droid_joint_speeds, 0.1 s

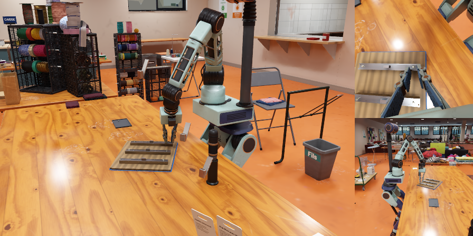R joints -60 35 -32 124 1 42 134, 334 100 52, -10 -39 -92, -97 26 -1, 20. Torso joints 305. Base. Camera 881 1400 620, -39 -86 -31, -91 42 -2

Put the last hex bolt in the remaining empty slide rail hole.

[-0.09, -0.24, -0.11, 0.01, -0.14, 0.19, -0.02, 0.85, 0.000, 0.000, 0.000, 0.00]
